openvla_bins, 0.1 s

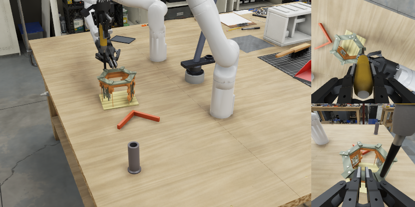R -200 -188 1631, 40 78 -48, -89 23 -38, 8. L -230 -313 1522, -2 86 51, -66 -40 63, 30. Camera 827, 0 -86 -51

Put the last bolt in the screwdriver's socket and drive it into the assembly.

128 128 128 128 128 128 27 128 128 128 128 128 128 0
